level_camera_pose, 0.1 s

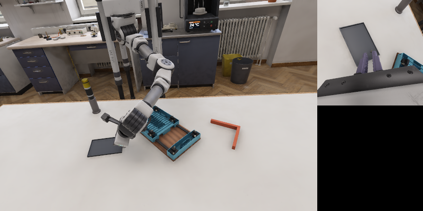R -218 515 505, -51 75 43, 17 -41 90, 14. Base. Camera 573, -5 58 81, 100 8 0
R445629376449575543517459590014 B500500500

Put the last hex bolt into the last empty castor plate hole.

R447630376446570546542475587014
